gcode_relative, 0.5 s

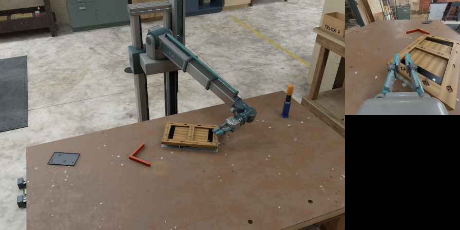R 810 101 87, 21 -97 -16, -98 -21 1, 13. Base. Camera 2134 -567 1209, -79 25 -56, 31 95 -2

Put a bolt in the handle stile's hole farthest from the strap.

G91 G1 X-0.9 Y-0.5 Z0.0 A0.0 B0.0 C0.0 S16.1
